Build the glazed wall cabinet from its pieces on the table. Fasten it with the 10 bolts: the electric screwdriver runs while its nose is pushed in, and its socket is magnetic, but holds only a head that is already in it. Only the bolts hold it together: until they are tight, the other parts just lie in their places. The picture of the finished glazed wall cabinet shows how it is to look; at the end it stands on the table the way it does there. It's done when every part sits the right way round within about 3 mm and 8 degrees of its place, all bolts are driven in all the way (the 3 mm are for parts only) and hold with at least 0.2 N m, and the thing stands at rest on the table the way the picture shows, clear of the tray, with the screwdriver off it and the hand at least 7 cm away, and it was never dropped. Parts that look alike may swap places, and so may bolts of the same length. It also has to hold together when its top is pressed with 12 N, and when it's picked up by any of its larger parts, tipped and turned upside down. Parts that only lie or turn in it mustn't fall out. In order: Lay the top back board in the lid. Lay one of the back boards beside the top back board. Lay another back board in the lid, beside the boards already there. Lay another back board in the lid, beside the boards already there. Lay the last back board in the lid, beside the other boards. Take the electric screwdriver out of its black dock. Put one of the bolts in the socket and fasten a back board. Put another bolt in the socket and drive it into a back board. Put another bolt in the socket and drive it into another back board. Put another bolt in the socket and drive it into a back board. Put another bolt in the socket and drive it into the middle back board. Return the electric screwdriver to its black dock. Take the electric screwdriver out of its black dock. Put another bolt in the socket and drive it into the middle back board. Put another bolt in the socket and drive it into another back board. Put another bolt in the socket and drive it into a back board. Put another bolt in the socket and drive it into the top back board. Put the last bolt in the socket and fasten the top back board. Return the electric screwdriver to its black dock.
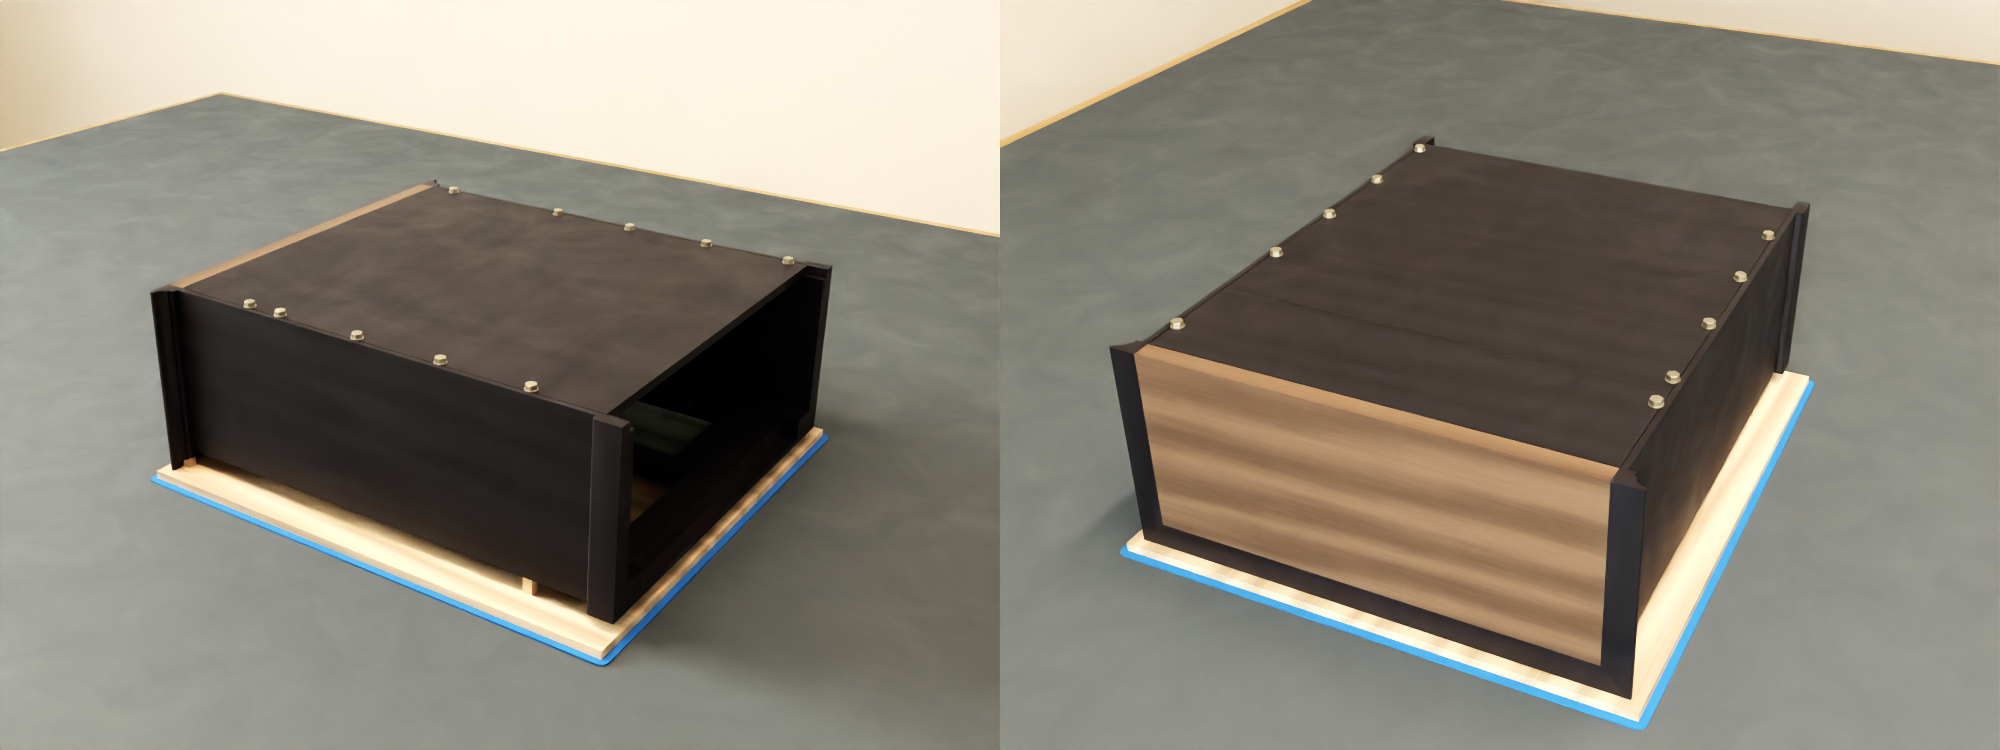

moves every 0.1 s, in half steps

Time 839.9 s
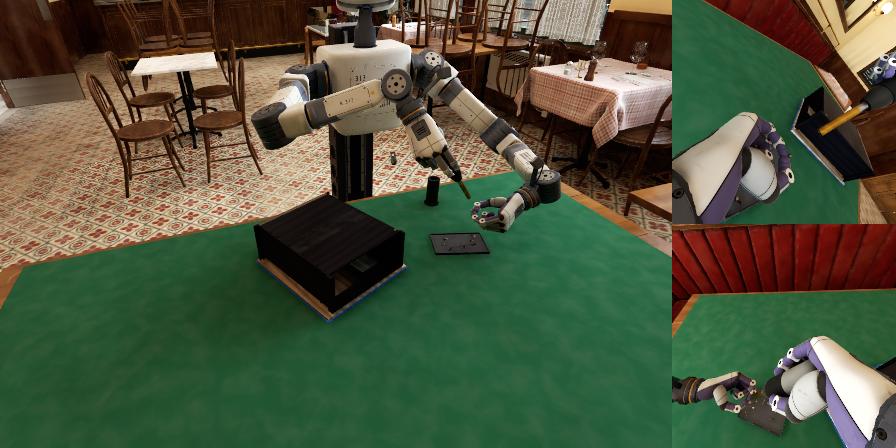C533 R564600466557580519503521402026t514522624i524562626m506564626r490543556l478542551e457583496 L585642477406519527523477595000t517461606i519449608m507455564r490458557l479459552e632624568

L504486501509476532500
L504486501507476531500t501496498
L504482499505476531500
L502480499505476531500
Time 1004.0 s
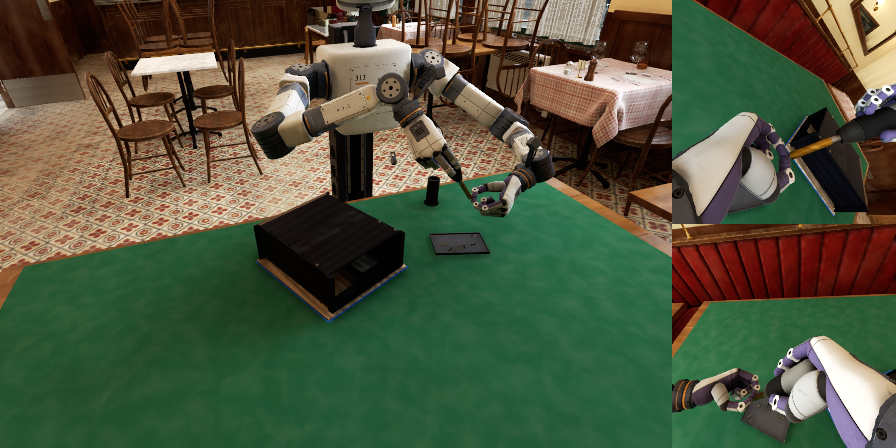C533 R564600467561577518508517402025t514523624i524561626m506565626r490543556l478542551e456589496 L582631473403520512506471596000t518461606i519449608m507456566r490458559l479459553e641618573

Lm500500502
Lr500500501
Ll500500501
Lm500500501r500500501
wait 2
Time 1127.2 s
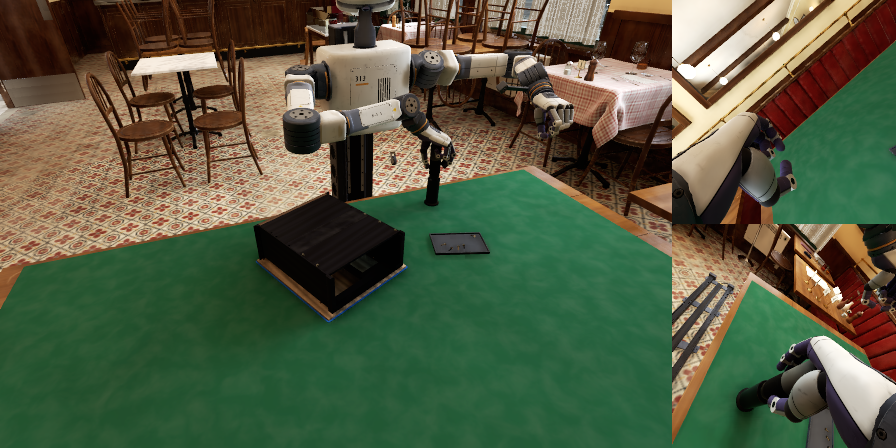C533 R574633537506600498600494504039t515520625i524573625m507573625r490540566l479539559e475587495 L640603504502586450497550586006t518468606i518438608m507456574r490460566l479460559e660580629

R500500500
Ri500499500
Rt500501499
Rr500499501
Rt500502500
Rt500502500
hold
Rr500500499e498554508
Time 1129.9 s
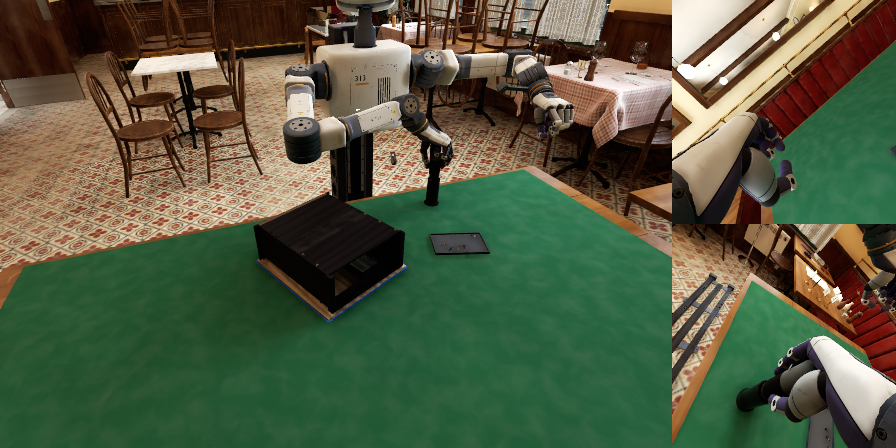C533 R574633537506600499600494504026t515522624i524562625m506564625r490541559l479540553e474593496 L640603504502586450497550586006t518468606i518438608m507456574r490460566l479460559e660580629

Rl500501498
Rt501526493r500501498
Rr500501498
Rl500501499
hold
Rr500501499
hold
Ri498488496
hold
hold
hold
hold
hold
hold
hold
hold
hold
hold
hold
hold
hold
hold
hold
hold
hold
Rt500526492
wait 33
Ri497487496
hold
hold
hold
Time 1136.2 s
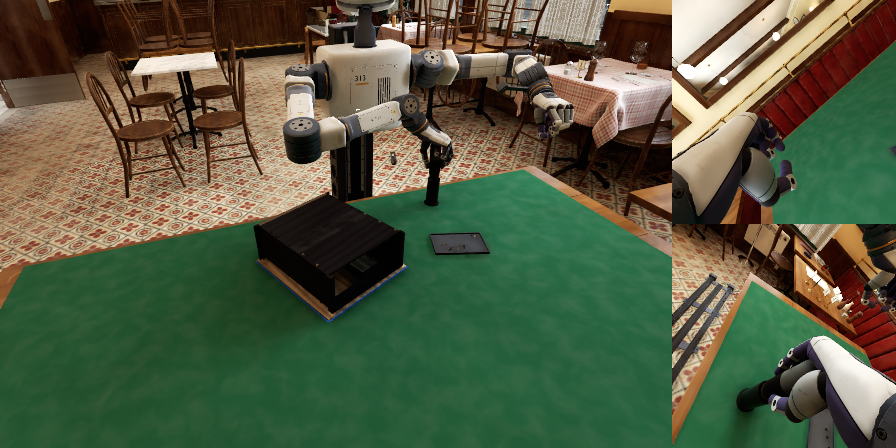C533 R574633538506600499600494504026t515522624i523562626m506564625r490543557l478542551e474593496 L640603504502586450497550586006t518468606i518438608m507456574r490460566l479460559e660580629

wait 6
Rm501489496
hold
Rt500526493
hold
hold
hold
hold
R500500500
hold
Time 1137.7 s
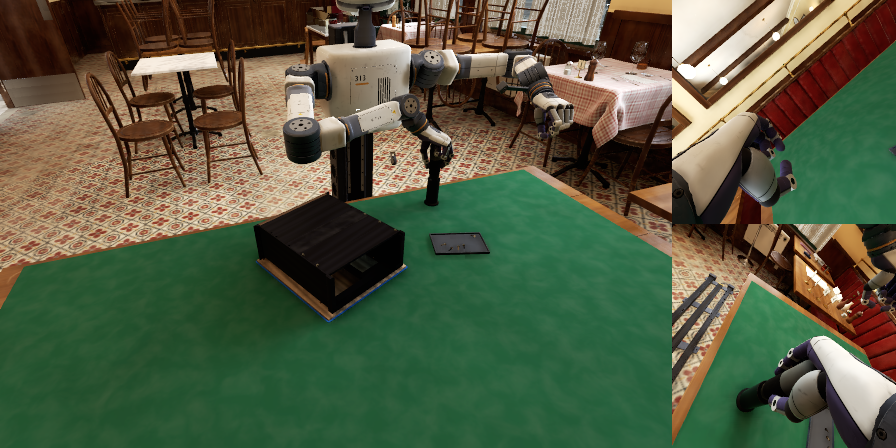C533 R574633537506600499600494504027t515522624i523562626m507564626r490543557l478542551e474593496 L640603504502586450497550586006t518468606i518438608m507456574r490460566l479460559e660580629

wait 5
Ri499488495
hold
Rm499489495
hold
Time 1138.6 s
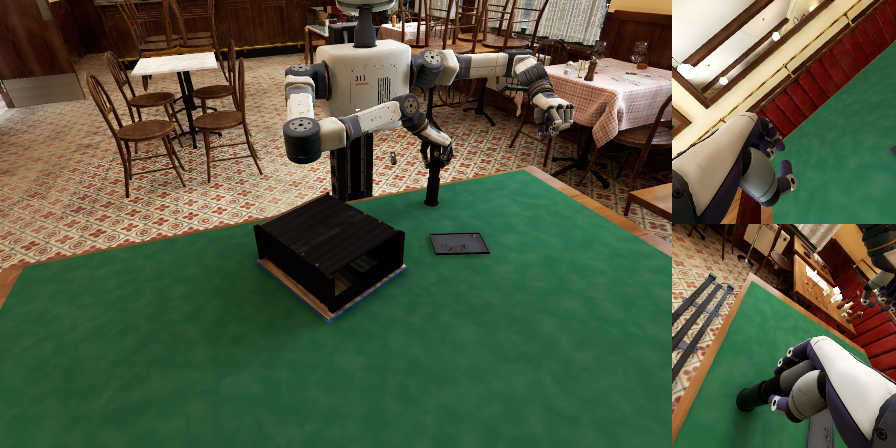C533 R574633537506600499600494504026t515522624i524561625m507564626r490543557l478542551e474593496 L640603504502586450497550586006t518468606i518438608m507456574r490460566l479460559e660580629

hold
Rt501526493
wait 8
Rt502526493
hold
hold
hold
hold
hold
R500490500 L496504499500502500500
R498470501 L491510495502504501500
R495450503 L485516489506508502500
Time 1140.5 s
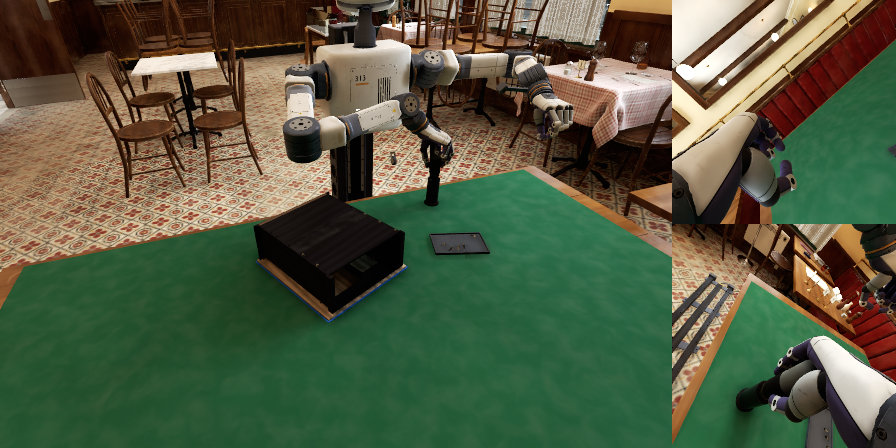C533 R574631537506600499600494504026t515522624i524561625m507564625r490543556l478542551e474592496 L639604504501587450498550587006t518468606i518438608m507456574r490460566l479460559e660580629

R493438502 L477522487508510502500
R493438502 L472526483508512502500
R495436503 L468530480508514502500
R496436501 L465534477510516501500
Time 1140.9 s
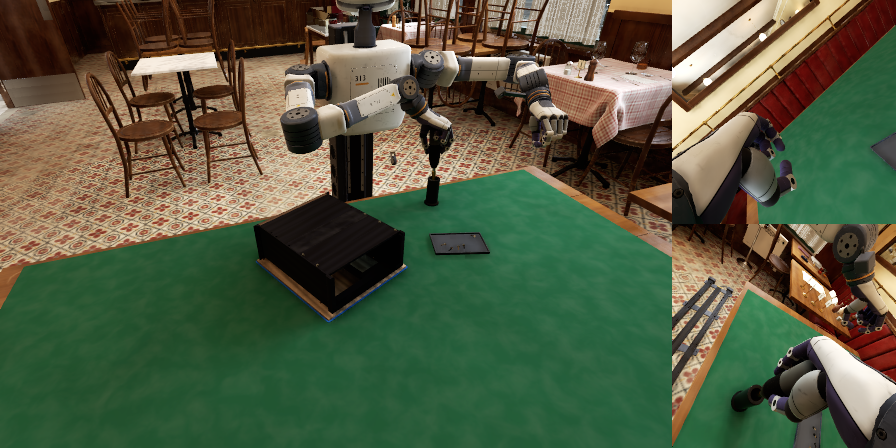C533 R572619538506600498600494504026t515522624i524561625m507564625r490543556l478542551e475585495 L634609501496589455505545589006t518468606i518438608m507456574r490460566l479460559e661584623

R496438501t503526492 L461538476510518501500
R492444493500504500500 L460538475510518501500
R484450476500516500500e484460499 L460538475512518502500
R479460458499526502500 L461538476512518502500e496528451
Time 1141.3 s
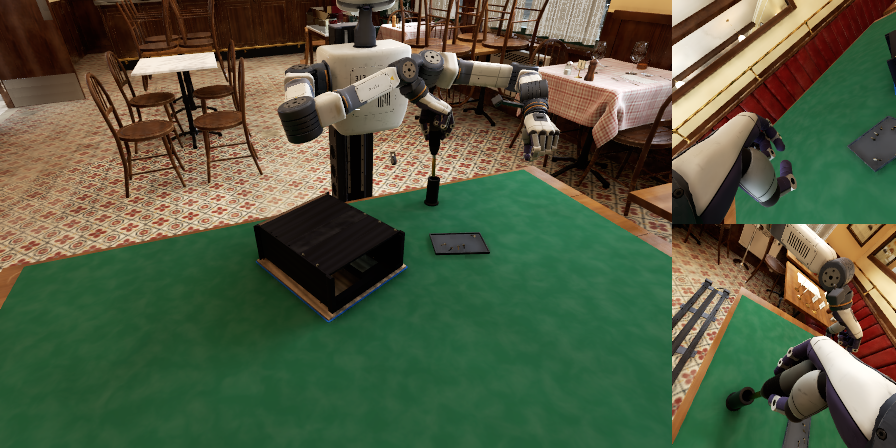C533 R571608536506600498600494500026t515522624i524562625m507564625r490543556l478542551e474578495 L626616496490592463516538591006t518468606i518438608m507456574r490460566l479460559e661589614

R477470447501534502500e469470499 L461540476512518502500
R476482442501538502500 L461544476510518501500
R478476437501540502500 L463536472511518499500
R475482438501538502500 L460540475511518499500
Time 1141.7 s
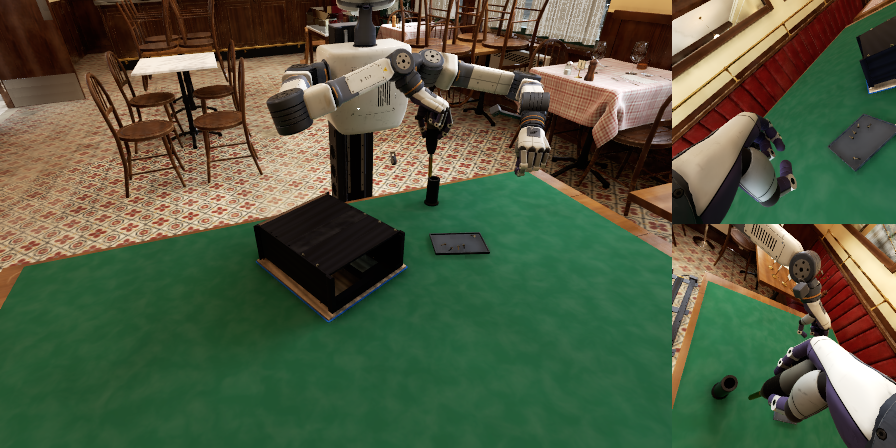C533 R566603525504600498597496475026t516522624i524562625m507564625r490543556l478542551e467573495 L618625491485595472527531591006t518468606i518438608m507456574r490460566l479460559e659595604

R474480440501538502500 L461536476511518499500
R474482440499538502500 L461538476511518499500
R476482440499538502500 L461538476511518499500
R478482441501538502500 L461540476511518499500
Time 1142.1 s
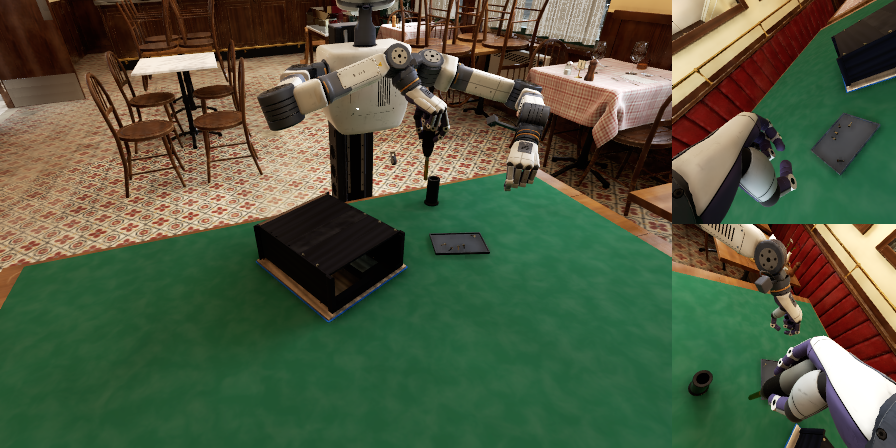C533 R561600512502600498587497450026t516522624i524562625m507564625r490543556l478542551e463570495 L610632486483597481539524589006t518468606i518438608m507456574r490460566l479460559e656600593

R476480440501538502500 L460538473511518497500
R476480440501538502500 L460538473511518497500
R476480440501538502500 L458536475511518497500
R476480440501538502500e490478505 L460538475511518497500
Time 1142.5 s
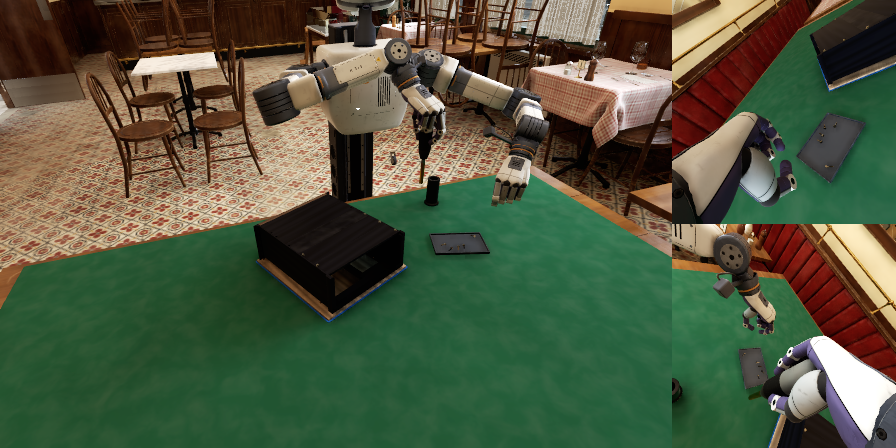C533 R556596500500600499571499429026t516522624i524562625m507564625r490543556l478542551e460567496 L602640481483598491550516585006t518468606i518438608m507456574r490460566l479460559e651604582

R476480440501538502500 L458540473511518497500e471514443
R476480440502538501500 L460540473511518497500
R474478442502538501500 L461536471509516497500
R472482441502538501500m499488495 L460540473510518495500
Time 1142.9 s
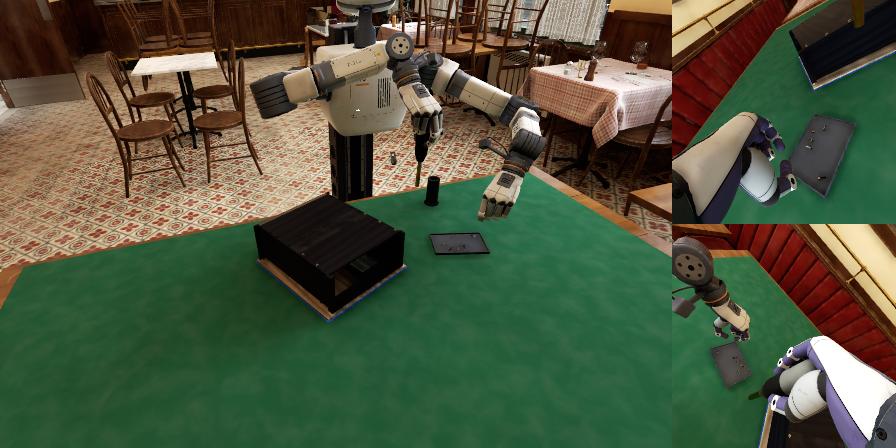C533 R551593488499600501549501413026t516522624i524562625m507564625r490543556l478542551e459564496 L594648476484599501561509579006t518468606i518438608m507456574r490460566l479460559e645607570

R476480442502538501500 L460540473510518495500
R478480441502538501500 L461538476510516495500
R479480439502538501500 L466536481507514496500
R477480439501538502500 L477532487505510497500
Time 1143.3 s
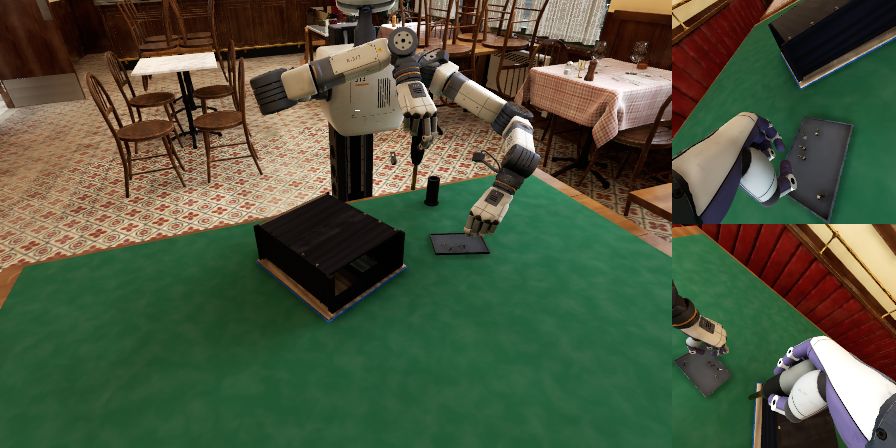C533 R547589476499600503525503403026t516522624i524562625m507564625r490543556l478542551e460562497 L586656472488599510570502572006t518468606i518438608m507456574r490460566l479460559e636609560

R474480440501538502500 L486532492502506499500
R477482445500536500500 L495528496501502498500
R481484452500532500500 L498522499
R488488465500522500500 L500514500
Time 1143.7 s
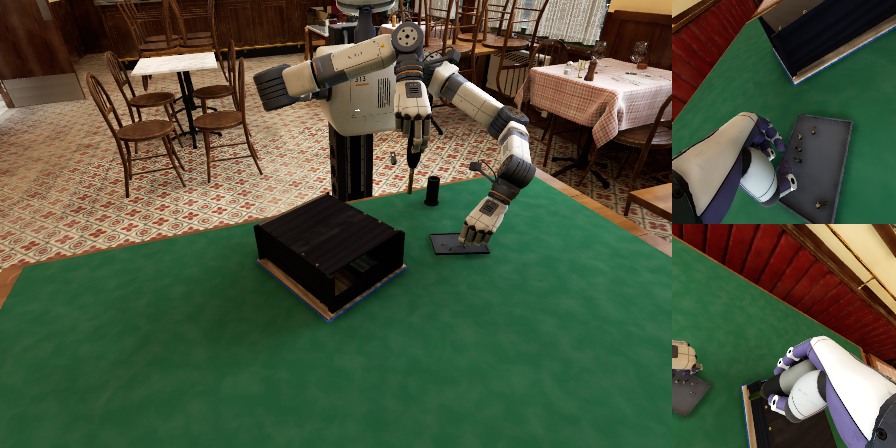C533 R542586465500600504500504400026t516522624i524562625m507564625r490543556l478542551e462559497 L584662470489599511572500570006t518468606i518438608m507456574r490460566l479460559e633611558

hold
hold
R499498502
hold
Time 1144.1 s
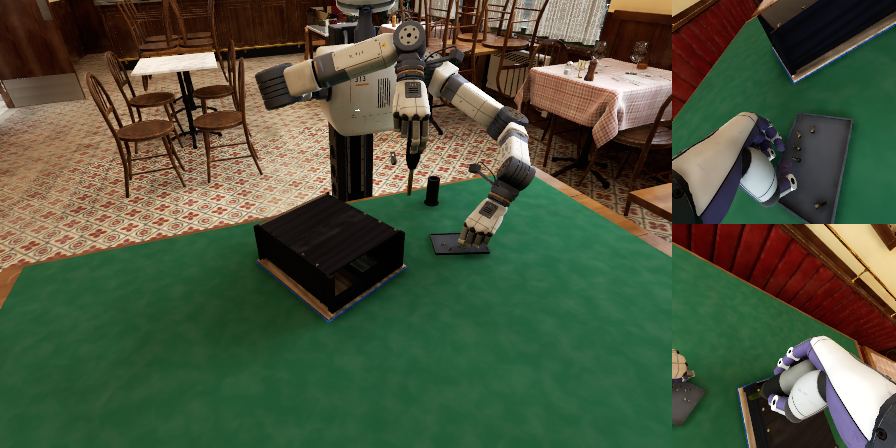C533 R541586463500600504496504400026t516522624i524562625m507564625r490543556l478542551e463559497 L584663470489599511571500570006t518468606i518438608m507456574r490460566l479460559e633612558

hold
hold
L499500502
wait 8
L499502502
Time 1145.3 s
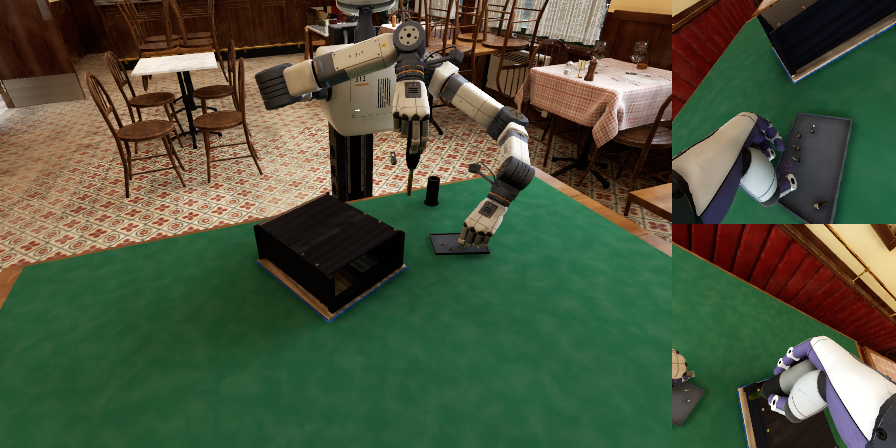C533 R541586463500600504496504400026t516522624i524562625m507564625r490543556l478542551e463559497 L584663471489599511571500570006t518468606i518438608m507456574r490460566l479460559e633612558

L497506503
L494508505
L494508506
L494508506
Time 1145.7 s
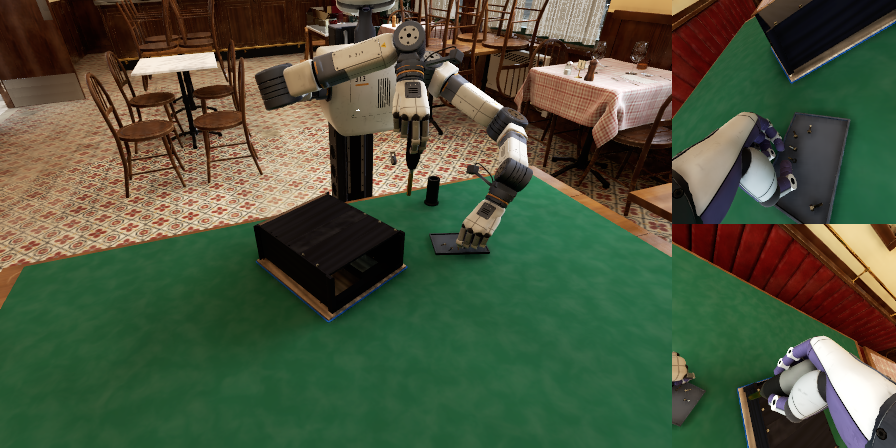C533 R541586463500600504496504400026t516522624i524562625m507564625r490543556l478542551e463559497 L583664472489599511571500570006t518468606i518438608m507456574r490460566l479460559e633612558

L494510505
L495510503
L497510503
L499510502
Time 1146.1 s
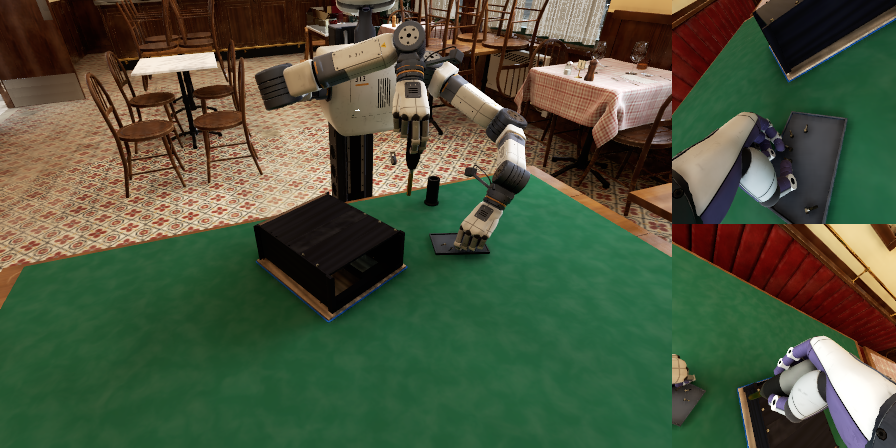C533 R541586463500600504496504400026t516522624i524562625m507564625r490543556l478542551e463559497 L583666472489599511571500570006t518468606i518438608m507456574r490460566l479460559e633614559

L499512502
L499510502
L499508502
L500506500
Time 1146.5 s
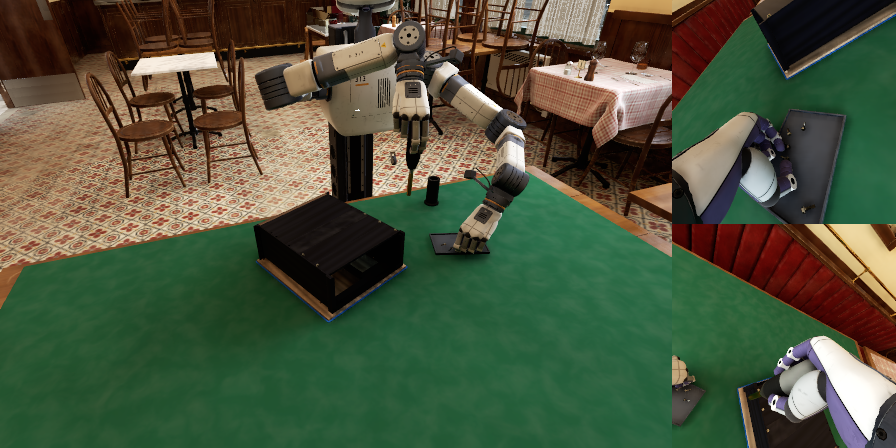C533 R541586463500600504496504400026t516522624i524562625m507564625r490543556l478542551e463559497 L583668472489599511571500570006t518468606i518438608m507456574r490460566l479460559e632614559

L500508500
L500500500
hold
hold
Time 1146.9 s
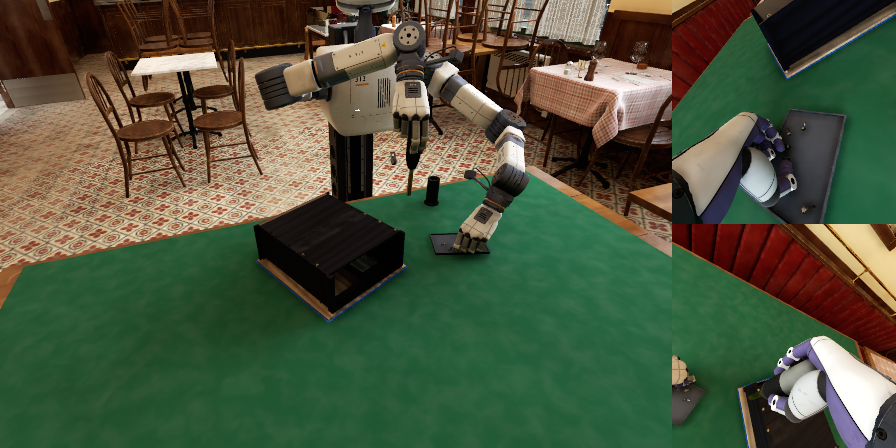C533 R541586463500600504496504400026t516522624i524562625m507564625r490543556l478542551e463559497 L583668472489599511571500570006t518468606i518438608m507456574r490460566l479460559e632615559

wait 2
Li499500500
hold
Rt501525493
Li499499500
hold
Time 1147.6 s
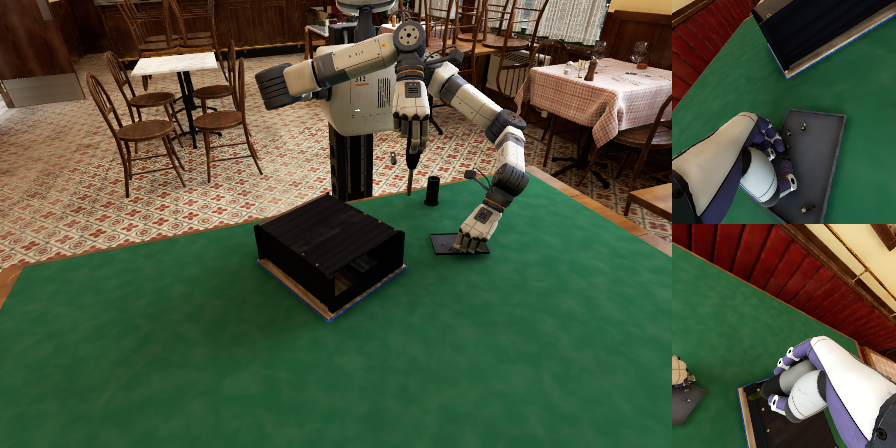C533 R541586463500600504496504400026t515522624i524562625m507564625r490543556l478542551e463559497 L583668472489599511571500570006t518468606i518438608m507456574r490460566l479460559e632615559

hold
L500502500
Ri497488496 L500504500t500495500i500504500
hold
Li501505500
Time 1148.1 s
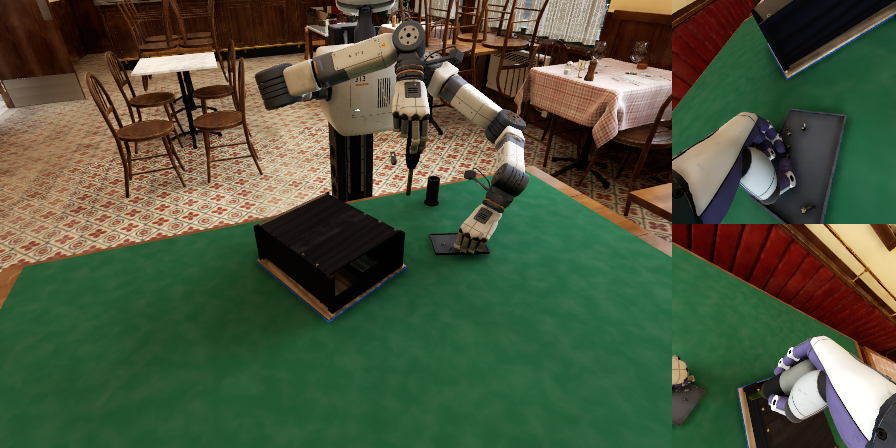C533 R541586463500600504496504400026t515522624i524562625m507564625r490543556l478542551e463559497 L582668472489599511571500570000t518464606i518441607m507456574r490460566l479460559e632615559

Li501505500
Li501504500
Li500504501
Lt500504500i500504500
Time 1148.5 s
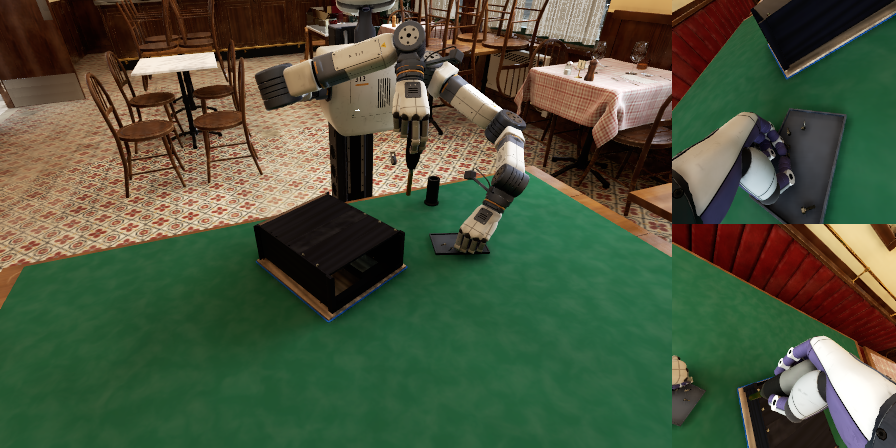C533 R541586463500600504496504400026t515522624i524562625m507564625r490543556l478542551e463559497 L583669472489599511571500570000t518463606i519446608m507456574r490460566l479460559e632615559

Lt500501500i500501500
Lt500497498i500503498m500500497r500500498l500500498
L500496500t500495499r500500497
Lm500500497l501500497
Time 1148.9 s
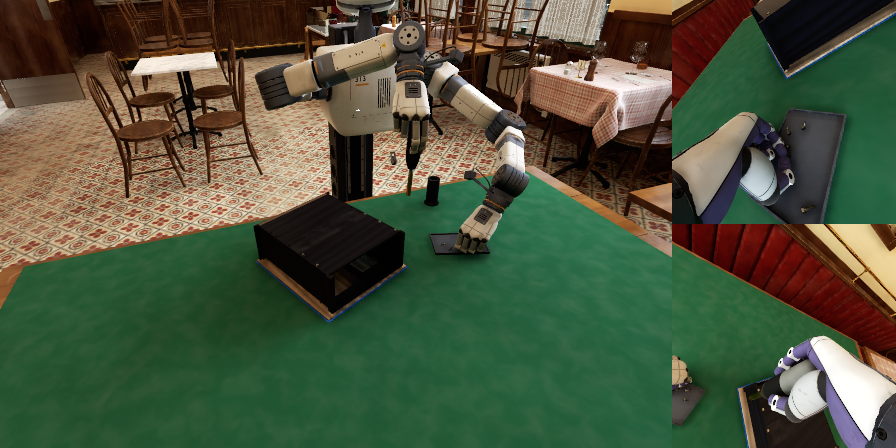C533 R541586463500600504496504400026t515522624i524562625m507564625r490543556l478542551e463559497 L583668472489599511571500570000t518462605i519448607m507456572r490460564l479460557e632615559

L500500500i500502499m500500497r500500497
Lt500497499m500500497r500500497l500500498
Lm500500497r500500497l500500498
Lm500500497r500500497l500500498
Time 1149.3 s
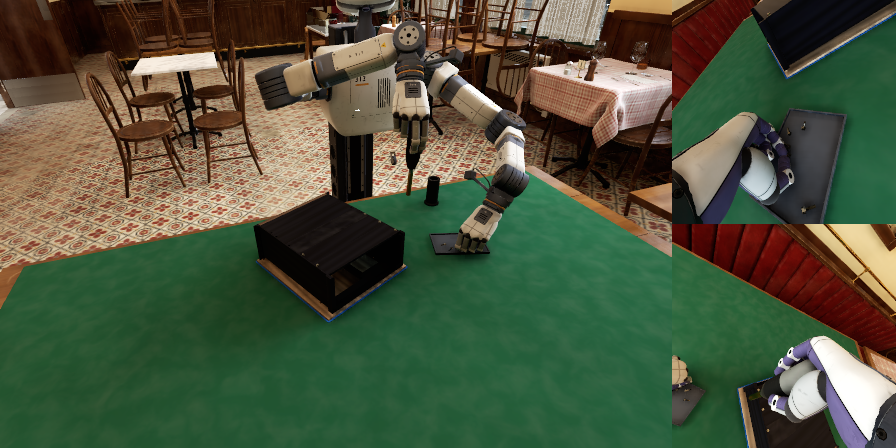C533 R541586463500600504496504400026t515522624i524562625m507564625r490543556l478542551e463559497 L583669472489599511571500570000t518461605i519448607m507456568r490460560l479460555e632615559

Lm500500497r500499498l500499498
Lm500500497
Lr499499499l500499499
Lr499499499l500499499
hold
Lr500499499
Lr500499499
hold
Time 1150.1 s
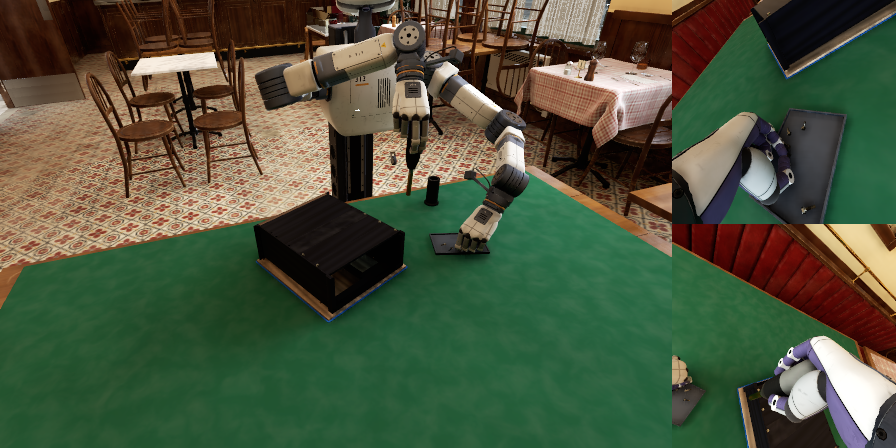C533 R541586463500600504496504400026t515522624i524562625m507564625r490543556l478542551e463559497 L583669472489599511571500570000t518461605i519448607m507456565r490458557l478459552e632615559

hold
R508504502502500492500 L500490500500498500500
R520512502506500481500 L500476500502498501500
R530518505509500471500 L502466499508494507500
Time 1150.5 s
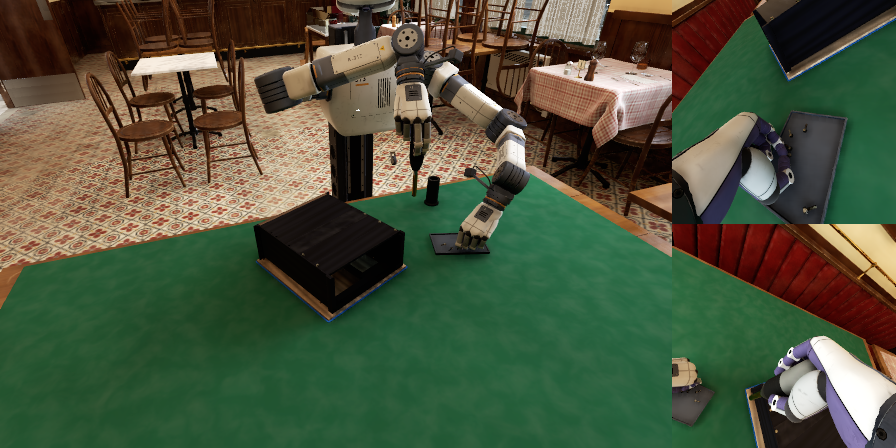C533 R543587463505600506496506400026t515522624i524562625m507564625r490543556l478542551e462561497 L583667472489599512571500571000t518461605i519448607m507456565r490458557l478459552e632614559

R534520506510500467500 L504468499517488512500
R536522507511500466500 L506472500523482515500
R538522505511500466500 L506478500526480516500i500503499
R538524505511500466500 L506480500526480518500
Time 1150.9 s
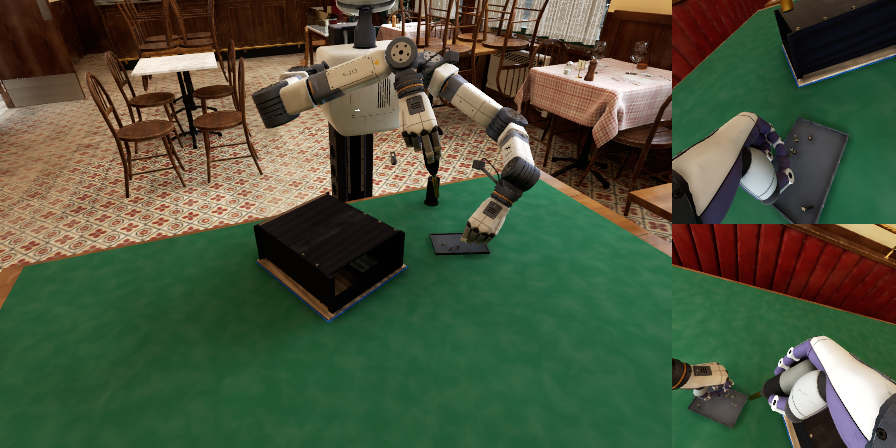C533 R553592465530594514499515401026t515522624i524562625m507564625r490543556l478542551e460569496 L583661473476594525562495578000t518461605i519448607m507456565r490458557l478459552e632612557

R538524505511498466500 L504482499525480520500
R538526505511498466500 L506482500525480522500i501503498
R539524508510500467500t503526493e491542501 L506482500525480522500
R535526509508500475500 L506482502523480522500e501498498
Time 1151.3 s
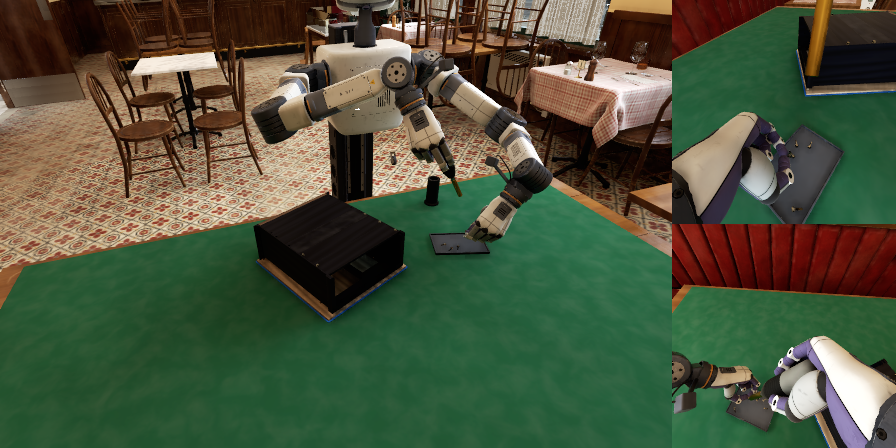C533 R560597466549585520503521402026t515522624i524562625m507564625r490543556l478542551e458579495 L584657473460585535553490584000t517461606i520448607m507456565r490458557l478459552e630611556

R527524508505500485500e500524500 L504482501522480523500
R515520505502500492500 L505486504522480523500e505514506
R506502500 L506478500520480525500m500499500
L507480504518480524500
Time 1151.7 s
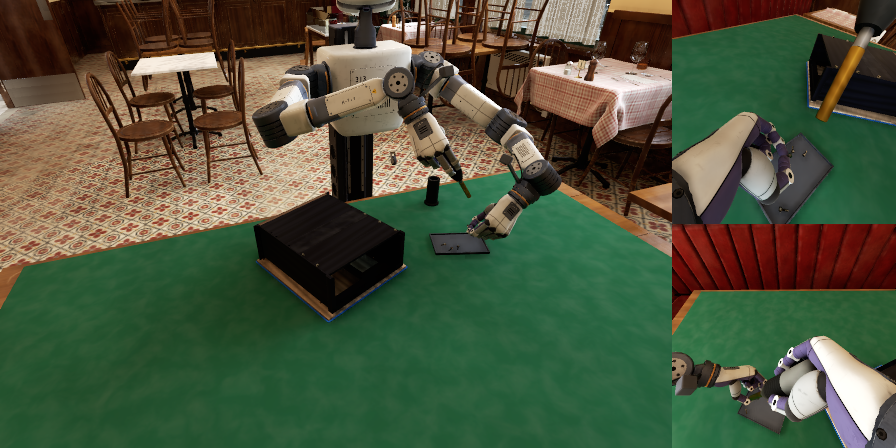C533 R564600467555581522505523403026t515522624i524562625m507564625r490543556l478542551e458581495 L584652473440570540542485590000t517461606i520448607m507456565r490458557l478459552e631612557

L505484506519480527500
L508484502517480526500
L508484502517480528500t501497499
L507484504517480528500
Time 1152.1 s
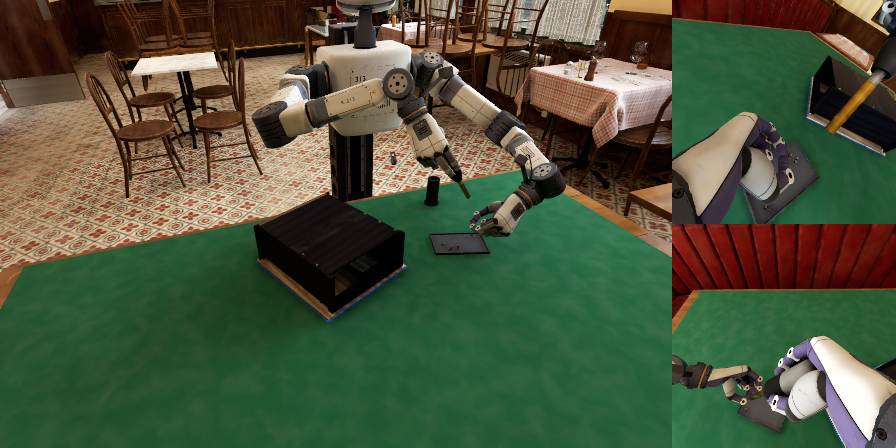C533 R564600467555581522505523403026t515522624i524562625m507564625r490543556l478542551e458582495 L585649474425554538533481592000t518461606i520448607m507455565r490458557l478459552e632615560

L505482506514480529500
L505484504512480529500
R500498500 L505484504512480529500
L505484504512480531500
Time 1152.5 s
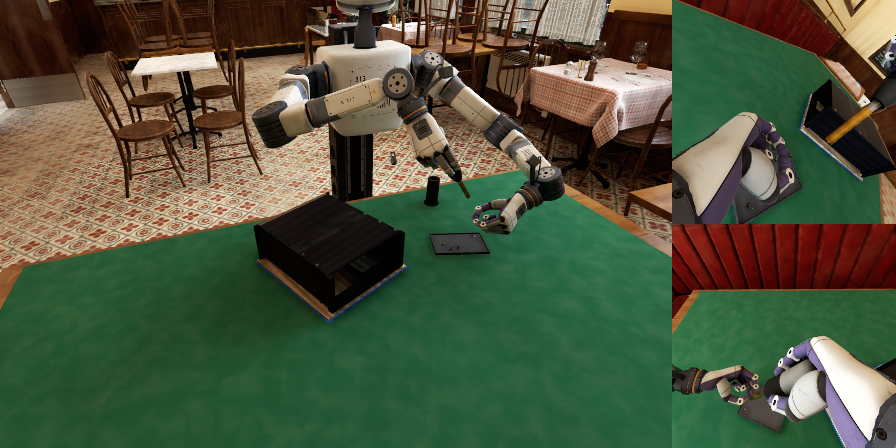C533 R564600467555581522505523403026t515522624i524562625m507564625r490543556l478542551e458582495 L585644474410532530523478595000t518461606i520448607m507455565r490458557l478459552e634620564

L505484506512480531500
L505486506509480532500
L504486507507480531500e507524538
L502486507505480531500
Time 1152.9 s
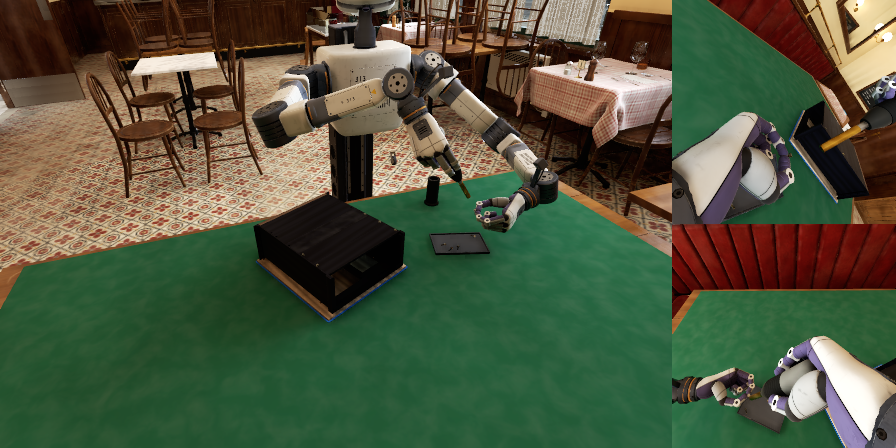C533 R564600467555581522505523403026t515522624i524562625m507564625r490543556l478542551e458582495 L586641475402510518515476596000t518461606i520448607m507455565r490458557l478459552e635625571

L500484506505480531500
L498482506505480531500
L497476503503482530500
L491470501502486521500
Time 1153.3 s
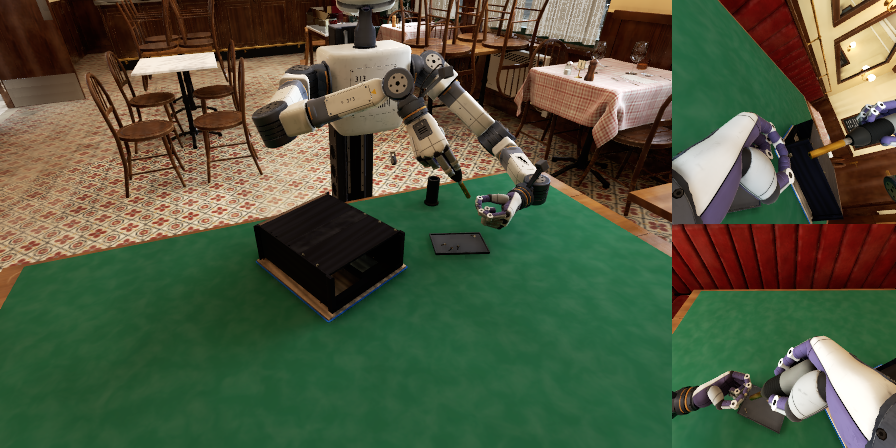C533 R564600467555581522505523403026t515522624i524562625m507564625r490543556l478542551e458582495 L586636475401492506508476597000t518461606i520448607m507455565r490458557l478459552e635630578

L484468497
Rt504526492 L484476497
L492488498
hold
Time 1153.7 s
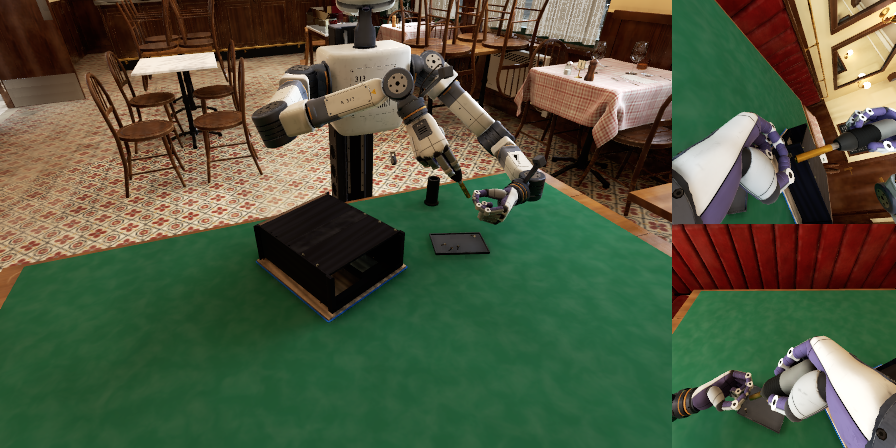C533 R564600467555581522505523403026t515522624i524562625m507564625r490543556l478542551e458582495 L583632475401487503506475597000t518461606i520448607m507455565r490458557l478459552e635631580

hold
hold
Rt502525492
hold
hold
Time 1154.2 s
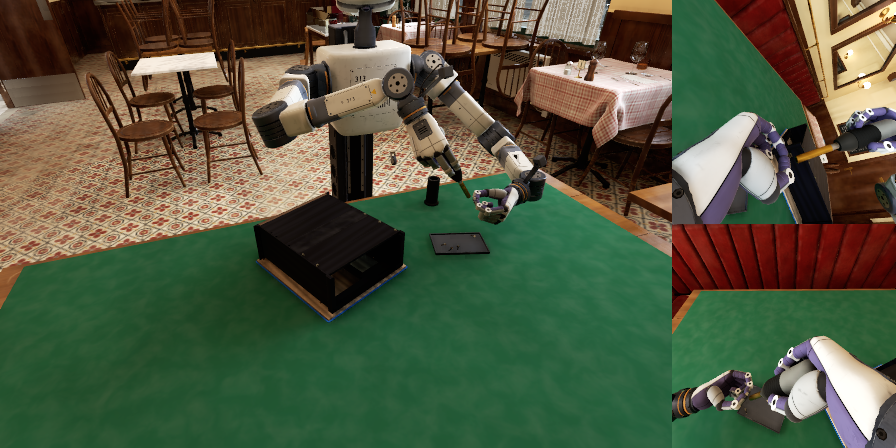C533 R564600467555581522505523403026t516522624i524562625m507564625r490543556l478542551e458582495 L583632475401487503506475597000t518461606i520448607m507455565r490458557l478459552e635631580

hold
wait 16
Rt502525493
hold
hold
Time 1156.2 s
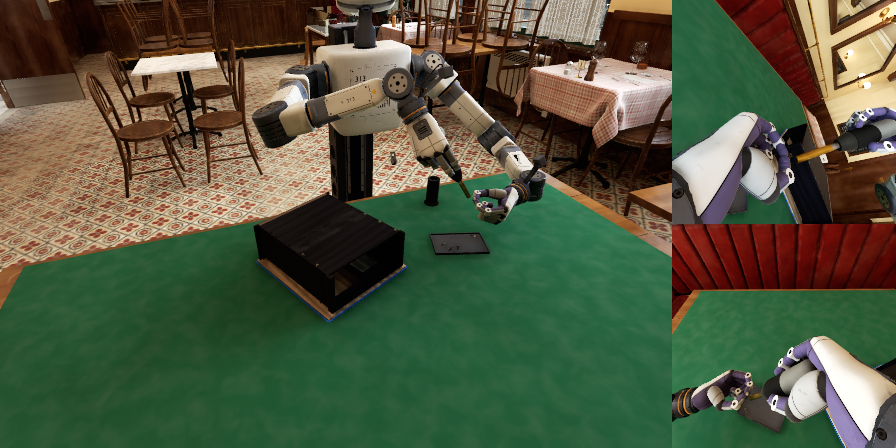C533 R564600467555581522505523403026t515522624i524562625m507564625r490543556l478542551e458582495 L583632475401487503506475597000t518461606i520448607m507455565r490458557l478459552e635631580

hold
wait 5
R500498500502502501500 L498500501500498500500
R500498500507510504500 L494500505499494502500
R498498501513520506500 L491502508499488502500
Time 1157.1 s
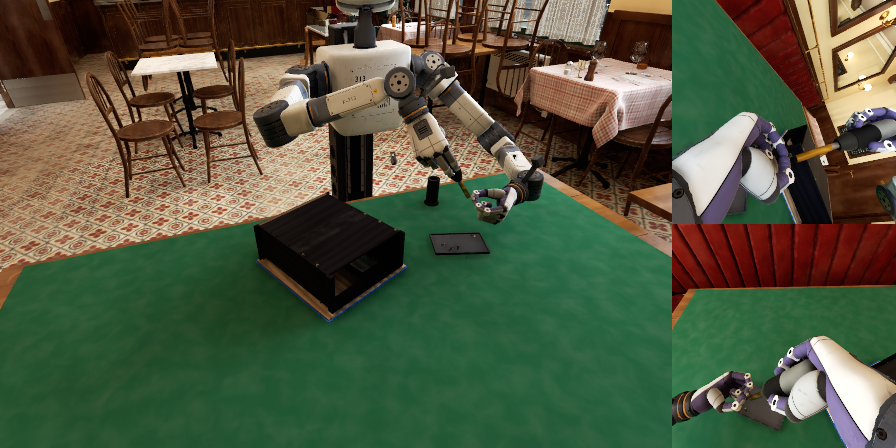C533 R564600467554581522500526403026t515522624i524562625m507564625r490543556l478542551e459581495 L583632475401487500504476597000t518461606i520448607m507455565r490458557l478459552e635631580

R499498502515526507500 L489502509499484502500
R499500502515526507500 L489502509499484502500
R499498502511516505500 L489498507499488502500
R498498499i499488496 L493496502
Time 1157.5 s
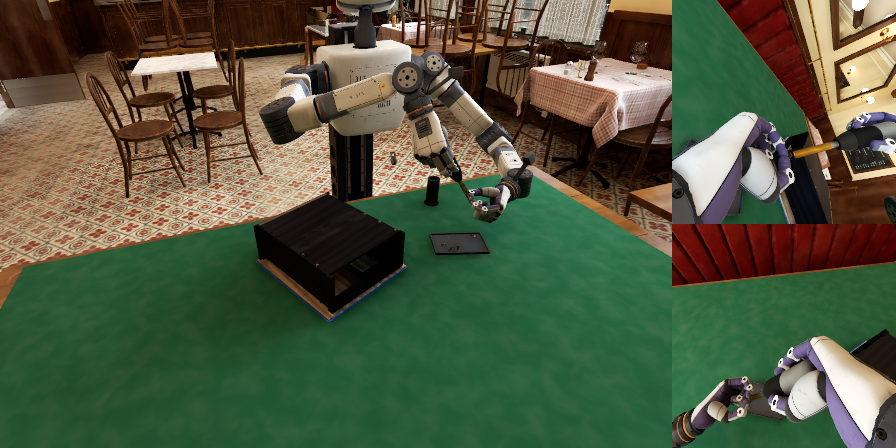C533 R564601467554581521486534407026t515522624i524562625m507564625r490543556l478542551e463579495 L581632476401486491495476597000t518461606i520448607m507455565r490458557l478459552e635634586

L494494498
hold
Rm499487495
Ri497489497 L498500499
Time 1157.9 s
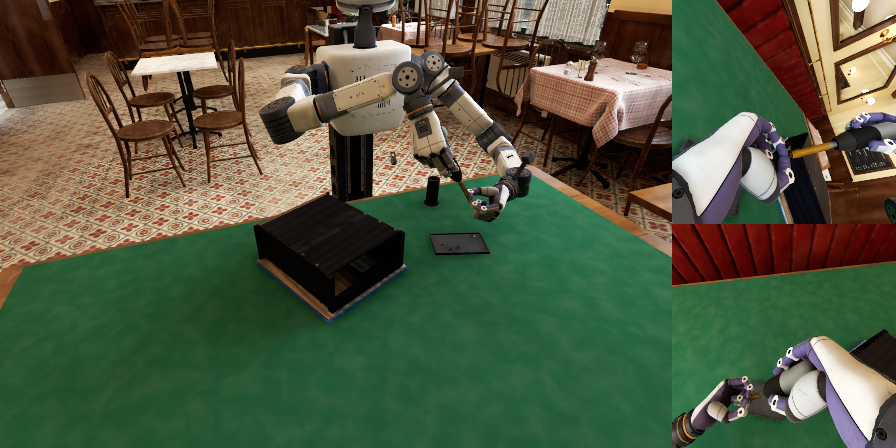C533 R564601467554581521486534407026t515522624i525561625m506564626r490543556l478542551e463579495 L580631476401486491494476597000t518461606i520448607m507455565r490458557l478459552e636634586

L498500501
Ri497489496 L497500503
L498498501499502496500
L500498500500502492500
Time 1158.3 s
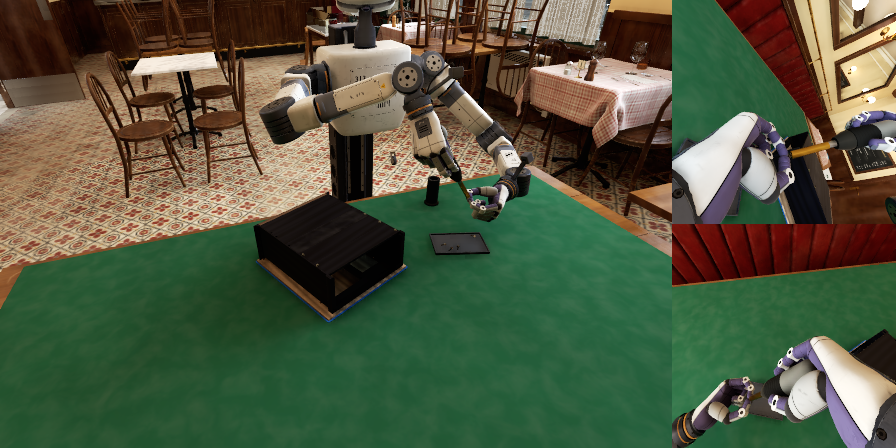C533 R564600467554581521486534407026t515522624i524562625m506564626r490543556l478542551e463579495 L580631476401488492495476597000t518461606i520448607m507455565r490458557l478459552e636633586

L500498500501504484500
L502498501501506475500e529460488
L502494499501508469500
L504494499502508465500
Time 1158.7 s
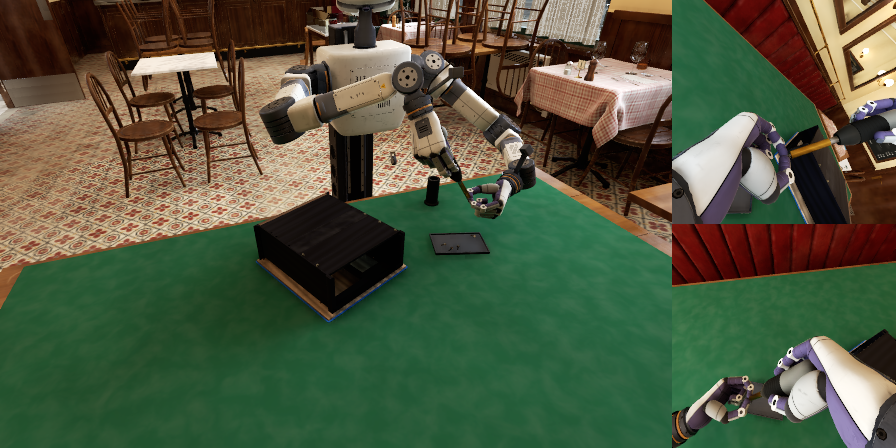C533 R564601467554581521486534407026t515522624i524562625m506564626r490543556l478542551e463579495 L580631476400505496495476597000t518461606i520448607m507455565r490458557l478459552e640627584

L502494499502508465500
L502494499502508465500
L502494499502508467500
R499498502500502500500 L504496499501506469500
